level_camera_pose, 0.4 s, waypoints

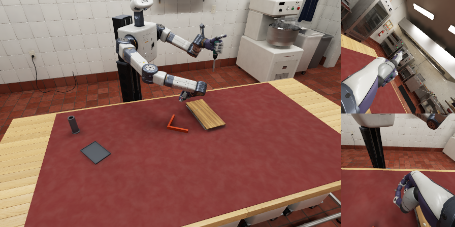R 60 760 1183, -56 83 2, 3 -1 100, 0, tips 18 41 106, 19 54 107, 7 45 63, -10 43 56, -22 42 51. L 273 401 1206, -11 -3 -99, -99 8 11, 0, tips 66 -95 79, 22 -44 77, 5 -41 75, -11 -39 74, -29 -45 76. Base. Camera 833, 0 59 81, 100 0 0
R515690546444583502503499600000t500500500i500500500m500500500r500500500l500500500 L568600551489497401401508511000t500500500i500500500m500500500r500500500l500500500 B500500500

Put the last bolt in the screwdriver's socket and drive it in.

R518684556430564531540499592000t501504498i501496498r500499500l500500501 L547587539478497402403509522000t498499500i500500496m500499496r500499497l500500499
